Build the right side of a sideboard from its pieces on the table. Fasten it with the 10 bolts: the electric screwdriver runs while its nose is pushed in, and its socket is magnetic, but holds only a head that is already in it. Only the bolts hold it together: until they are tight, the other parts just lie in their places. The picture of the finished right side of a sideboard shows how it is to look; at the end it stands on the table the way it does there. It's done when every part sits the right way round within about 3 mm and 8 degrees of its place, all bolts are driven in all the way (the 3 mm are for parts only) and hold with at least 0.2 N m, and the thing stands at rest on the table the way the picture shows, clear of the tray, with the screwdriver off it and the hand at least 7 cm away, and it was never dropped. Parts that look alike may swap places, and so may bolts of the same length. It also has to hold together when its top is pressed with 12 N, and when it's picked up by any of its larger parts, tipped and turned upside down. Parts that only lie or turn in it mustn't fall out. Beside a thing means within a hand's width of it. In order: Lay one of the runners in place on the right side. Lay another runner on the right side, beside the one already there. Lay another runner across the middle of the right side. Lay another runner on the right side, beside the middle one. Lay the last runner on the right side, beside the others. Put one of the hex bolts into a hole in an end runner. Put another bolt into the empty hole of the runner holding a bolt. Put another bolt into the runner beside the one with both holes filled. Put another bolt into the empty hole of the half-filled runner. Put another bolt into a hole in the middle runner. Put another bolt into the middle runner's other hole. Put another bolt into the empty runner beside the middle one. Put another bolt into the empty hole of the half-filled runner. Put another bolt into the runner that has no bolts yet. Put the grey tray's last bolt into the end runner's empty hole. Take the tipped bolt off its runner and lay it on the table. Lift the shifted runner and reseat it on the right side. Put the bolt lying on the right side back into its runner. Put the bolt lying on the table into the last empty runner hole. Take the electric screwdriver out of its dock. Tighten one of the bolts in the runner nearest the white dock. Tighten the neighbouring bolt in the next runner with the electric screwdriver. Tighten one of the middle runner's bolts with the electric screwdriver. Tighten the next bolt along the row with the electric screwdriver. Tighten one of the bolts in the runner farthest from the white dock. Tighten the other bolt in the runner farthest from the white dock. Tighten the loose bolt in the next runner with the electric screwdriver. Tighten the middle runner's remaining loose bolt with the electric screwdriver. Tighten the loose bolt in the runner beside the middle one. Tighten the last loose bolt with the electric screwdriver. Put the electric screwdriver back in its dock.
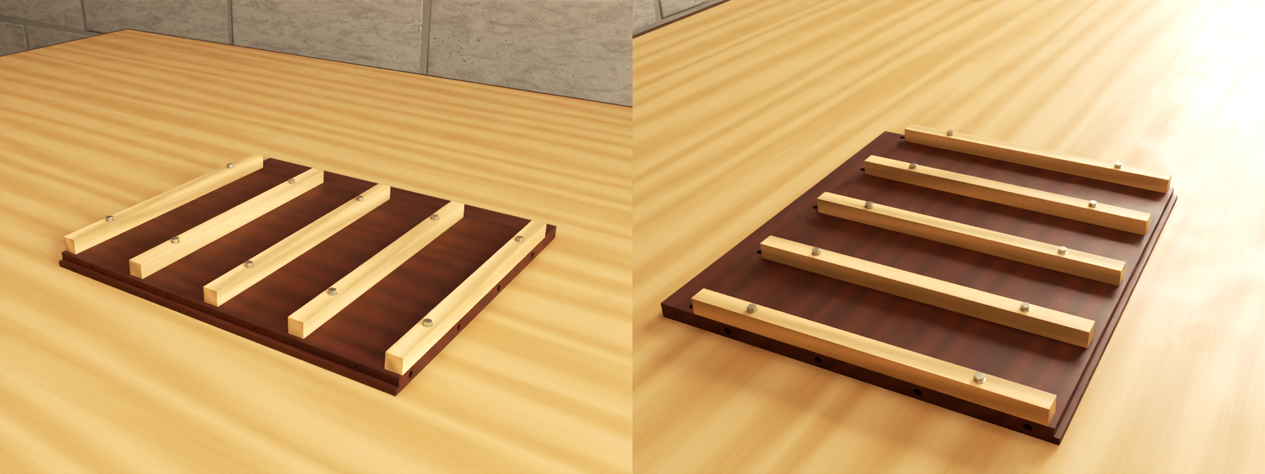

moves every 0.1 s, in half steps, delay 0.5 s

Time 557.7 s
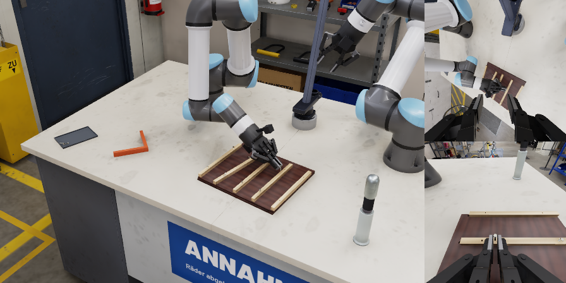C532 R551744595564558450439500421006 L590663623452587515583550474042

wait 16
R501500502
R502502503
R506502506
R511502510
R513502513
R515504514
R515502514
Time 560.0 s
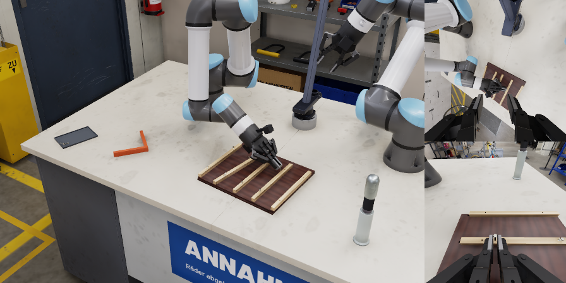C532 R551744596564558450439500421006 L590663623452587515583550474042

R512502512
R507502508
R505504504
R501506502
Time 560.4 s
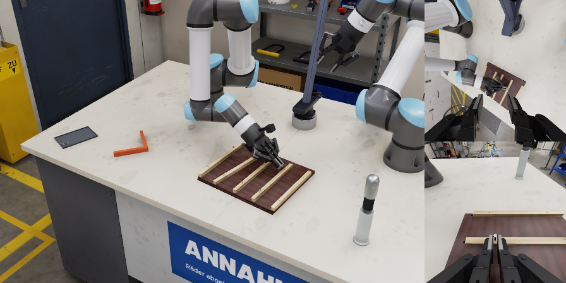C532 R554745598564558450439500421006 L590663623452587515583550474042

R500506500
R500506500
R500506500
R500504500
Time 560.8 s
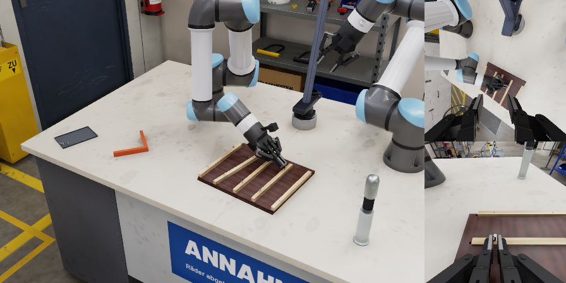C532 R556745600564558450439500421006 L590663623452587515583550474042

R500504500
hold
hold
hold
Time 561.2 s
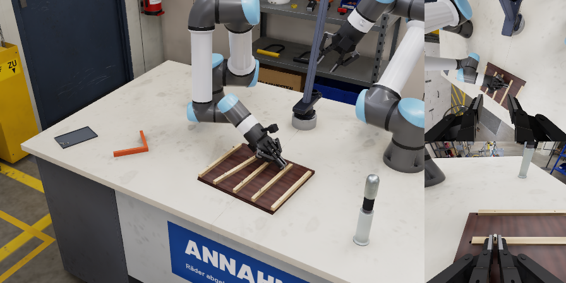C532 R556746600564558450439500421006 L590663623452587515583550474042

hold
hold
hold
hold
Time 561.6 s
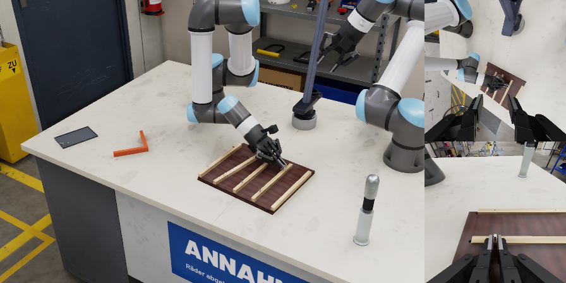C532 R556747600564558450439500421006 L590663623452587515583550474042

hold
hold
hold
R500500500500500500506
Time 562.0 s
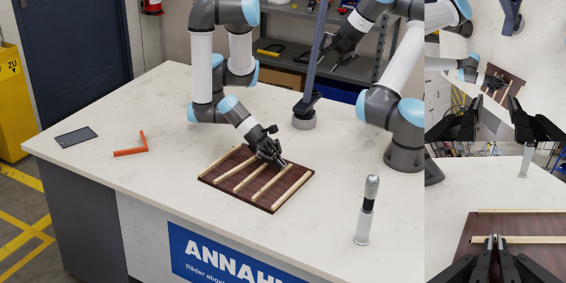C532 R556747600564558450439500421006 L590663623452587515583550474042

hold
hold
hold
hold
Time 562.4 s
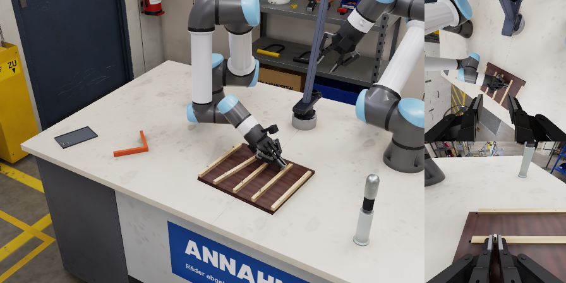C532 R556747600564558450439500421006 L590663623452587515583550474042

hold
R498498501
R495490503
R487478505
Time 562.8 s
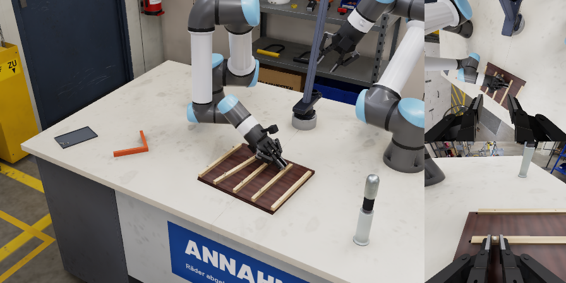C532 R556747600564558450439500421012 L590663623452587515583550474042

R465468512500498504500
R441464519502496508500
R419470525505494513500
R402480528506490518500
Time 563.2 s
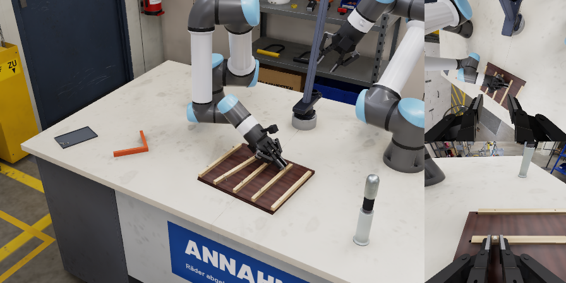C532 R555746601564558450439500421012 L590663623452587515583550474042

R395486527506490518500
R394490526509490518500
R393492527507490519500
R392494529508490521500
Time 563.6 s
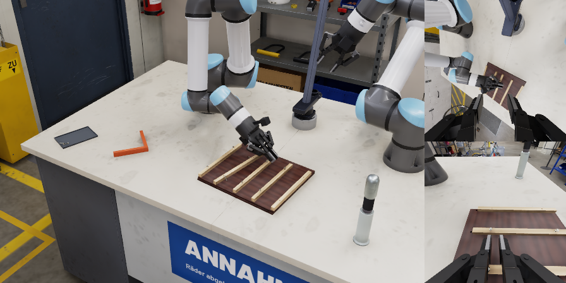C532 R543739604562562452441498420012 L590663623452587515583550474042

R392494529508490521500
R393494527508490521500
R395494527508490521500
R398496528510490520500
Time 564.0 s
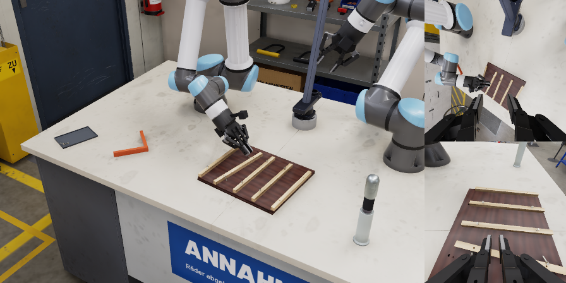C532 R520737610558571459447494415012 L590663623452587515583550474042

R395498527510490520500
R390500526507490519500
R392502525507490519500
R392502525508490521500
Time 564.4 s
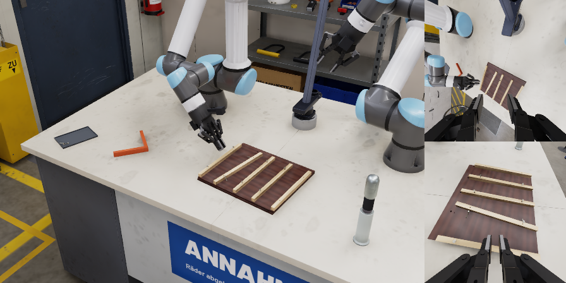C532 R497735616550580465454490412012 L590663623452587515583550474042

R392504525508490521500
R390506526507490519500
R394506528507490519500
R392504529507490519500
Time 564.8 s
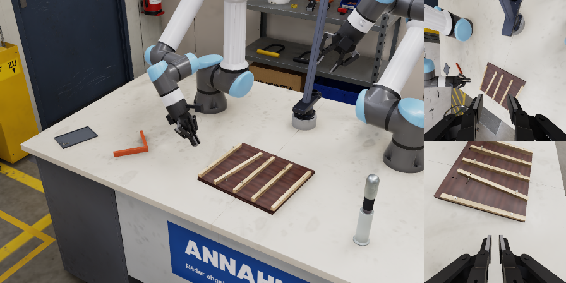C532 R474735622541587472462488408012 L590663623452587515583550474042

R393502527507490519500
R393500527507490519500
R394502528507490519500
R392502529507490519500
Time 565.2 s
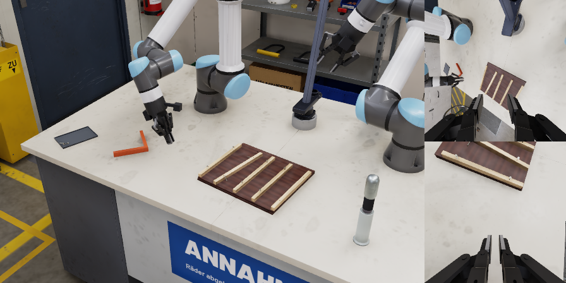C532 R451736628531593479471488405012 L590663623452587515583550474042

R391504528507492519500
R389504529507492519500
R389506529505490520500
R389508529505490520500
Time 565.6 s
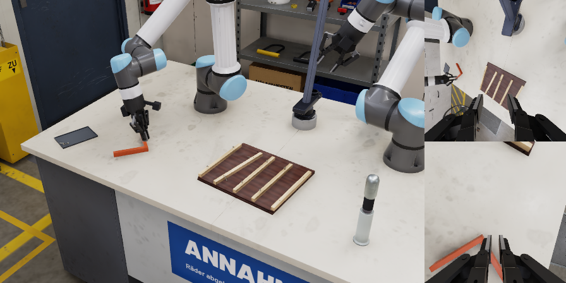C532 R428736634520597484480488403012 L590663623452587515583550474042

R391508528507490519500
R391508528507490519500
R392508529506492522500
R395510530505492520500
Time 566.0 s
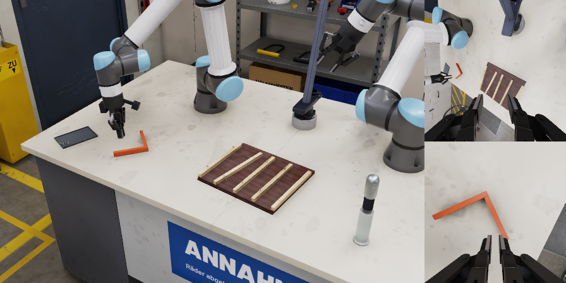C532 R404737641508599489488490401012 L590663623452587515583550474042

R391512528505490520500
R389516529507490519500
R391518528507490519500
R400516527504492519500
